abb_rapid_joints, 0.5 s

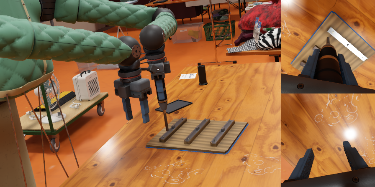R joints 96 48 -113 119 -96 71 1, 659 -191 202, 0 0 -100, 94 -34 0, 60. L joints 69 36 -82 116 72 -93 -82, 649 51 193, 1 1 -100, -34 94 0, 35. Torso joints 762. Camera 1191 -1273 635, -41 87 -29, 91 38 -15
T_ROB_R: MoveAbsJ [95.9,48.4,-113.1,118.7,-96.4,71.4,0.5], vmax, fine, tool0;
T_ROB_R: g_MoveTo 59.7;
T_ROB_L: MoveAbsJ [69.0,36.2,-82.2,115.9,71.8,-92.7,-81.7], vmax, fine, tool0;
T_ROB_L: g_MoveTo 34.8;
Set_torso [762.0];

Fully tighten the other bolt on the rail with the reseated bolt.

T_ROB_R: MoveAbsJ [96.1,48.4,-113.0,118.7,-96.2,71.6,0.4], vmax, fine, tool0;
T_ROB_L: MoveAbsJ [68.9,37.1,-83.1,119.3,71.9,-92.9,-79.1], vmax, fine, tool0;
T_ROB_L: g_MoveTo 0.0;
Set_torso [758.7];
